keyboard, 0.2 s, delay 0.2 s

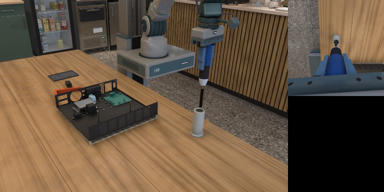R 198 274 807, 0 100 -1, -73 0 -68, 32. Base. Camera 1304, 0 43 90, 100 0 0

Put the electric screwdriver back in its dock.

> a1 f27 w1 x32
